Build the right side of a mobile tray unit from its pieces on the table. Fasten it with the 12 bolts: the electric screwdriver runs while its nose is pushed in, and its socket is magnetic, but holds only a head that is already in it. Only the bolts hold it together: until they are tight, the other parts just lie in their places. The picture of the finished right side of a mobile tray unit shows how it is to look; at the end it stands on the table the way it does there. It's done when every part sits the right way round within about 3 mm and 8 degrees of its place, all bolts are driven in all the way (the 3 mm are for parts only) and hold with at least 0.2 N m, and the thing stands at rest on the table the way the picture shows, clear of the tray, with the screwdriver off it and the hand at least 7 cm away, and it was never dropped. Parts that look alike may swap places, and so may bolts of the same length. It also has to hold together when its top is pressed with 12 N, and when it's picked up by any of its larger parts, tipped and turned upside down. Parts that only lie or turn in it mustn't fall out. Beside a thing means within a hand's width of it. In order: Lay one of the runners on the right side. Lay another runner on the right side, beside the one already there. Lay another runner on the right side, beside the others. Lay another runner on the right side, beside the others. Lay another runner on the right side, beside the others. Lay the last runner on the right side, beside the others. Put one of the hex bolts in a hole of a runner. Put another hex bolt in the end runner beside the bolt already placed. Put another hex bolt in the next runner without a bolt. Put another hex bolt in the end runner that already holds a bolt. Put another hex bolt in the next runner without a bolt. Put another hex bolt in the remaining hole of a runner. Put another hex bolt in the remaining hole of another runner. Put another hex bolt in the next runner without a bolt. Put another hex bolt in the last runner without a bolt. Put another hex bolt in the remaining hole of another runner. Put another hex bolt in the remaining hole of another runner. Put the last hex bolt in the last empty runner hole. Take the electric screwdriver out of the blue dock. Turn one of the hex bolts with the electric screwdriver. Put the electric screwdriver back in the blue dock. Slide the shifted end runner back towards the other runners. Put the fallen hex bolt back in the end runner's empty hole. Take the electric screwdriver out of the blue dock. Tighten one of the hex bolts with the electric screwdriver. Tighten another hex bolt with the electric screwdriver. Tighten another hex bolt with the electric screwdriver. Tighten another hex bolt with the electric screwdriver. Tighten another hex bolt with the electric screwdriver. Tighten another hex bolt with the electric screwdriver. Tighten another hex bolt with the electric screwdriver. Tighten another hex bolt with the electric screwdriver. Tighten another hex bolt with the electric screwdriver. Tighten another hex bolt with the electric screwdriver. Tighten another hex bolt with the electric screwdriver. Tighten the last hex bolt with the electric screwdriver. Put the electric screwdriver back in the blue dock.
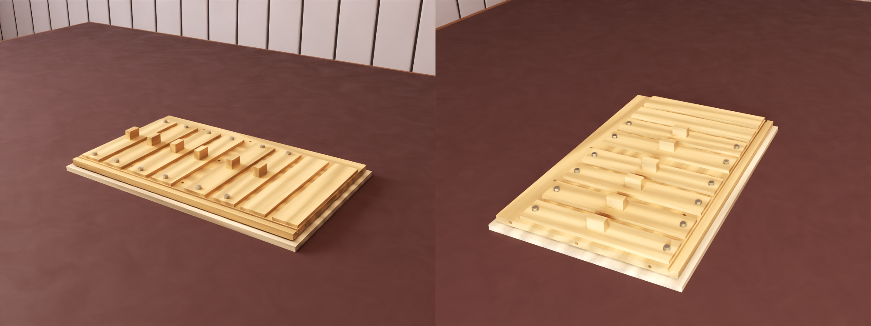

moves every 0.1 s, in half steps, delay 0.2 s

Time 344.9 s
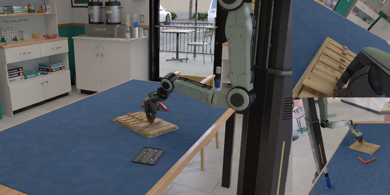C517 R504649648493600502450495587000t519546649i522567650m508554576r487552567e597599574

hold
hold
hold
hold
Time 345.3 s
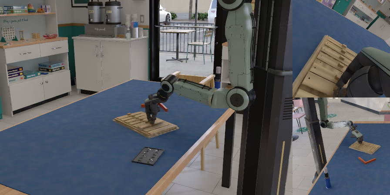C517 R504651649494600503451494587000t519546649i522567650m508554576r487552567e597599574

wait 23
R502502499498500501500
R503504501497502499500
R503506501
R501506502497500499500
R501508502
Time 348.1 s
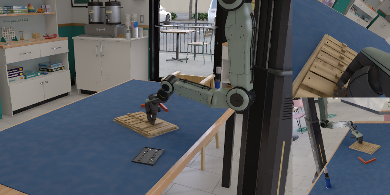C517 R505651649494600502452495588000t519546649i522567650m508554576r487552567e597599574

R501506502
R502504499
R500504500
R500504500t502519493
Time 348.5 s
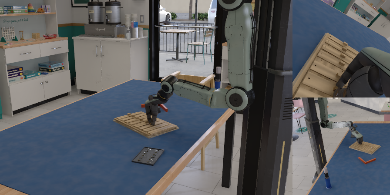C517 R505653649494600501452496587000t519546649i522567650m508554576r487552567e596599574

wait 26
Rt502518493i503484494
Rt501509497i501492497
Rt500499500i499500500
Ri500501500
Ri500501500
Rt500499500i500501500
Ri500502500
Rt500496500i499505500
Ri499506500
hold
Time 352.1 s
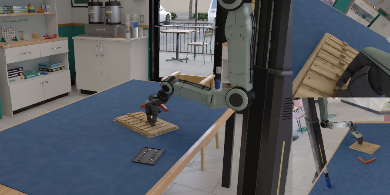C517 R505653649494600501452496587000t519543649i522569650m508554576r487552567e596599574

hold
R500498500i500499500
R498496501i500497500
R498492501
R500484500t500499500m500500502r500498505
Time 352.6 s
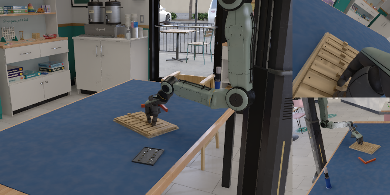C517 R505653649494600501452496587004t519541649i521574650m508554576r487552567e596599574

R500478500t501499500i500500501m500498508r500497508
R500476500m500499506r500498509
R500480500m500499509r500499507
R500492500
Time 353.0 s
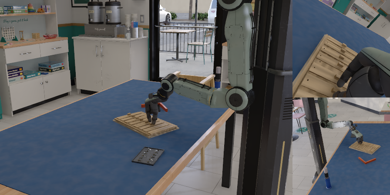C517 R505650649494600501452496587004t519540649i521572650m508553579r487549572e596599574

Ri500500499m500500506r500500502
Rr500500501
Rr500500501
hold
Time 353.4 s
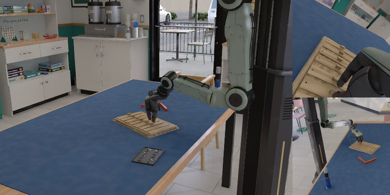C517 R505647649494600501452496587003t520540649i521572651m508552588r487548579e596599574

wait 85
R500496500
R500490500
R500488500
R500488500
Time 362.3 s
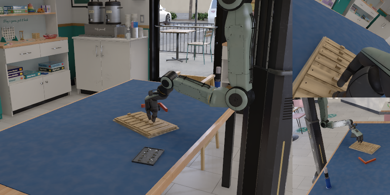C517 R505647649494600501452496587004t520540649i521572650m508553589r487548580e596599574

R500488500
R500488500
R500492500
hold
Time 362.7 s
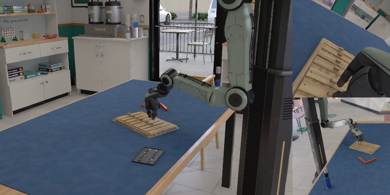C517 R505644649494600501452496587004t520540649i521572650m508553589r487548580e595599574

hold
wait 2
R501500502 B496500496
R506500508500504500500 B487500484
R518500524500508500500 B475501466
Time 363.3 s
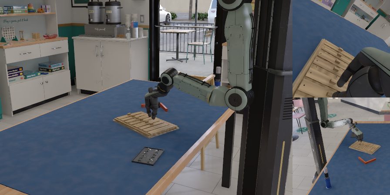C517 R505643649494600501452496587004t520540649i521572650m508553589r487548580e595600574

R531498541500510500500 B469502451
R531496543501510502500 B471502451
R513498518500506500500 B479502462
R487502486499498498500 B489501478
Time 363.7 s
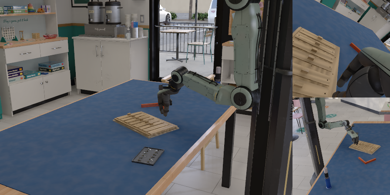C517 R525643665495600502464496593004t520540649i521572650m508553589r487548580e602600577

R469502468502492499500 B488501493
R467500463502490499500 B477501501
R484496472500492500500 B464501498
B456502495
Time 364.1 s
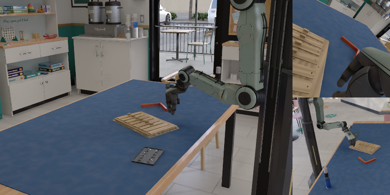C517 R531644666495600502466496594004t520540649i521572650m508553589r487549580e609600579

R507498501 B454502494
B459502497
R492504497 B470502498
R492502493500498500500 B485502500
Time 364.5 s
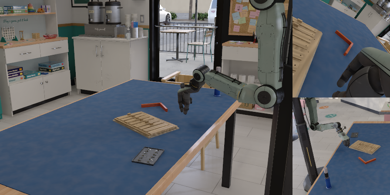C517 R551643667495600502464496593004t520540649i521572650m508553589r487549580e628600581

R493502495
R491502495
hold
hold
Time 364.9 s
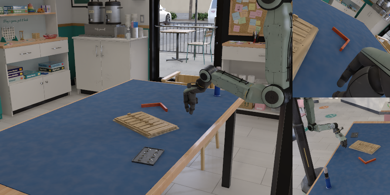C517 R556643667494600502463496593004t520540649i521572650m508553589r487549580e636599582

hold
hold
R500500500
hold
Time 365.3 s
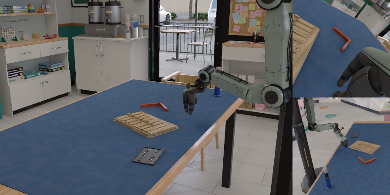C517 R555643667494600502463496593004t520540649i521572650m508553589r487549580e636599582

hold
R503500501
R500500500 B500500500
hold
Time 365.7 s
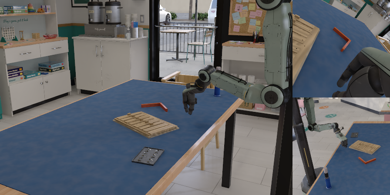C517 R555643667494600502463496593004t520540649i521572650m508553589r487549580e636599582

hold
hold
hold
hold
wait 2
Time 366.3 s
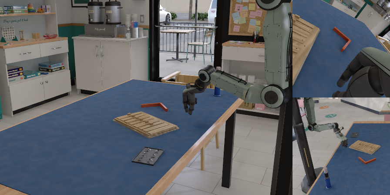C517 R555643667494600502463496593004t520540649i521572650m508553589r487549580e636599582

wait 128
Ri500502501
Rt500491502i499512503
Rt499473503i498530503
Rt500459501i499543499
Rt500458496i499538495
Ri500522495
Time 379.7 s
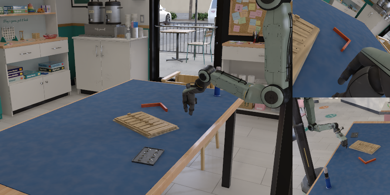C517 R555643667494600502463496593022t519529651i520587653m508553589r487549580e636599582

hold
hold
hold
hold
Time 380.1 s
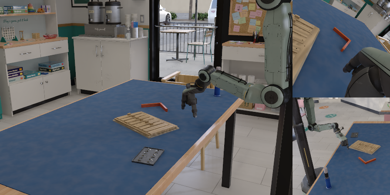C517 R555643667494600502463496593079t519488648i519621650m508553589r487549580e636599582

R499500498t500507501i500498500
R495500489500502500500t500510501i500495500
R486502476499506503500t500512501i500493500
R476506458500510504500t500511500i500494499
R468510442500514504500t500511500
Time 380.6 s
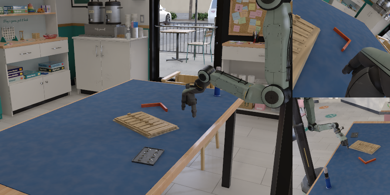C517 R554643665494600502464496593069t519495648i520614652m508553589r487549580e636599582

R462512430498516505500t500510500i500495499
R456512421498518505500t500510496i500493500
R455512420498518505500t501511488i500491495
R452514419498518505500t502510484i500490490
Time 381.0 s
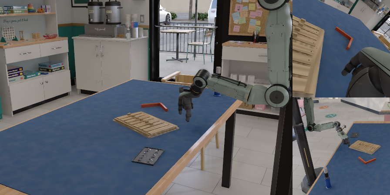C517 R546646652491600503475495597052t519509648i520607650m508553589r487549580e639599583

R452516414496520506500t501506487i501490485
R451514411496520506500t501506491i502491485
R449512407498520505500t501507496i502491491
R447512403498520505500t501509497i502491496
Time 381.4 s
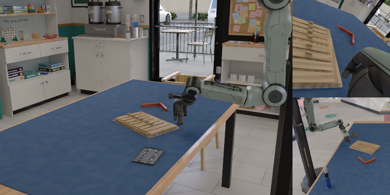C517 R535649634486599505491494599032t521521632i521592637m508553589r487549580e636600589

R449512402496520506500t500509499i501490499
R450514404496520506500t500505500i501490500
R447514408498520505500t500504500i501490500
R446512410497520504500t500505500i500495500
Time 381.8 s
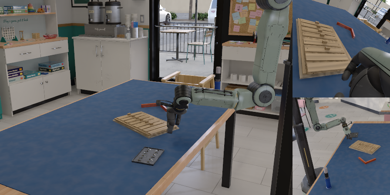C517 R524651613482598508507493599016t522532629i523580630m508553589r487549580e622600590

R446512410497520504500t500507500i500495500
R448514410500520504500t500508500i500496500
R455512415500518504500t500497499i500498499
R460510426499516503500t501500498i501494498m500500497r500500498
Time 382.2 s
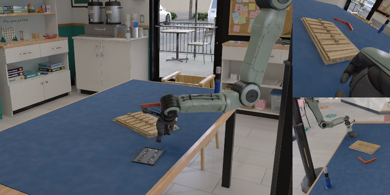C517 R511654593479597512523493597005t522538629i524572631m508552589r487549580e604597583

R469506444499512503500t501504497i502491496m500499496r500500496
R480504463499506503500t501508497i502491496m500500496
R491502482498502501500t501508497i501494497m500500496r500500496
R497500495t499499503i498508504m500500499r500500499
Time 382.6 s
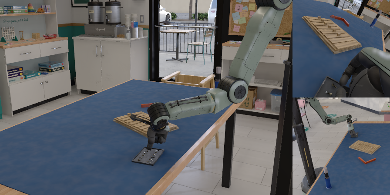C517 R503656579478596516534492594000t523541627i526564628m508552586r487549577e587591574

Rt499498503i498508504m500500503r500500505
Rt499498503m500500503
Rm500500503
Rm499500503
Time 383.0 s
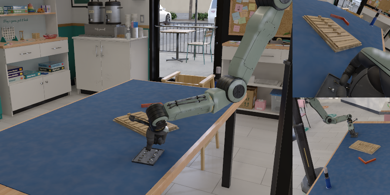C517 R502656577478596516535493594000t522543628i524569630m508552586r487548578e585590572

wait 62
R498502501
R495506503498502501500
R490510503498504501500
R488516503500504500500
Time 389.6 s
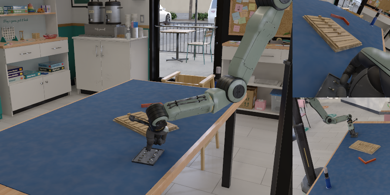C517 R502656577478596516535493594000t522543629i524570630m508552589r487549580e585590572

R488518503500504500500
R490516503
R496512502
R500508500
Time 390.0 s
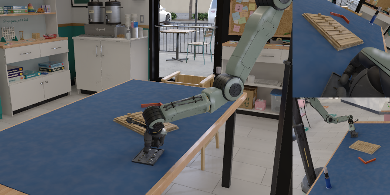C517 R500660578477596516538494592000t522543629i524570630m508552589r487549580e581588571

R500504500
hold
hold
hold
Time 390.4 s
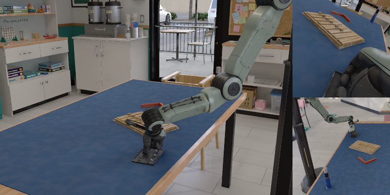C517 R499662578477596516538494592000t522543629i524570630m508552589r487549580e580587571

hold
hold
hold
hold
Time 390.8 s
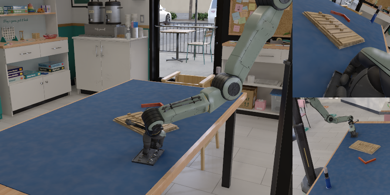C517 R499662578477596515538494592000t522543629i524570630m508552589r487549580e580587571

hold
Rt500502500i500498500
Rt500505500i500496500
Ri501495500
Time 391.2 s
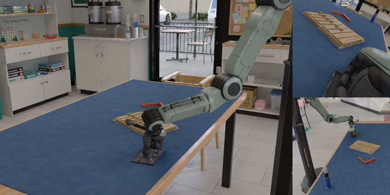C517 R499662578477596515538494592000t522543629i524570630m508552589r487549580e580587571

Rt500504500i501495500
Rt500499499i500499499r500500499
Rt500500499m500500498r500500497
Rm500500497r500500496
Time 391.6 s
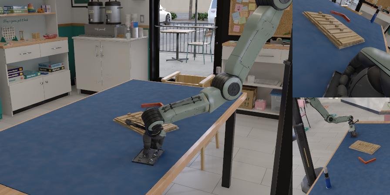C517 R499662578477596516538494592000t522547629i525566631m507552589r487549580e580587571

Rt500502500i500498500m500500497
R500496500m500500497r500500498
R500494500
R500494500
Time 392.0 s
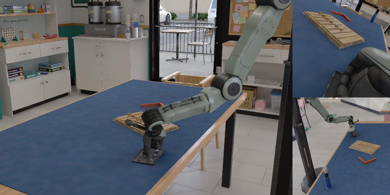C517 R499662578478596516538494592000t522546628i525566631m508552586r487549576e580587571

R500492500r500501499
R500490500
R500486500
R500484500
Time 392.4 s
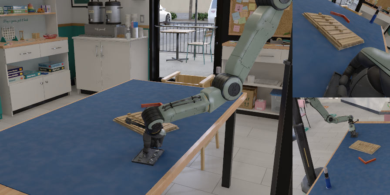C517 R499660578477596516538494592000t522546629i525566631m508552585r487549575e581587571

Rm500500499
hold
hold
hold
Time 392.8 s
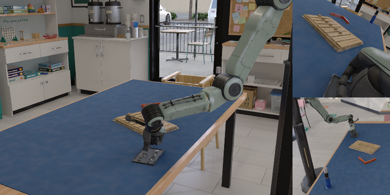C517 R499657578478596516538494592000t522546629i525566631m508552584r487550575e581588572

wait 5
R499500503499500498500
R497498508498496496500
R494496516500492496500
R491494527498486492500
R488490535497480488500
